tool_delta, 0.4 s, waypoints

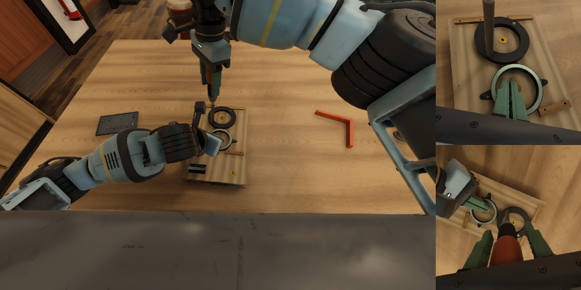R -22 284 366, -3 100 -7, -49 5 87, 52. L -12 426 285, 34 75 57, 86 -1 -51, 2. Base. Camera 475, 0 86 51, 100 0 0

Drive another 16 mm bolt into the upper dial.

R498503502500499591500 L489497511501496500498 B500500500
